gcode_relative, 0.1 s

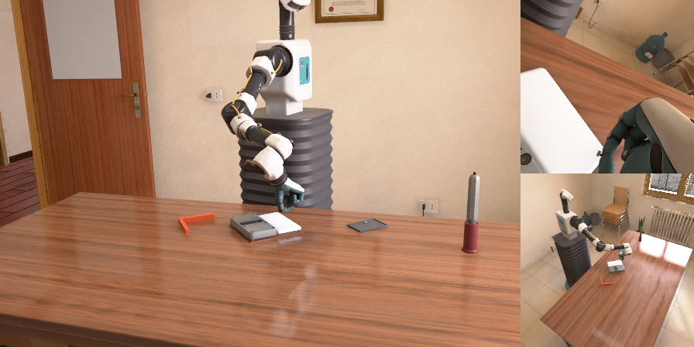R 300 -550 73, -1 0 -100, 18 98 0, 0, tips 18 39 106, 19 52 108, 7 44 66, -10 42 58, -21 41 53. Base. Camera 1187 -2026 653, -54 80 -25, 84 55 -4

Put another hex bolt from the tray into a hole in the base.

M100 (base) -0.4 -14.1 0.0
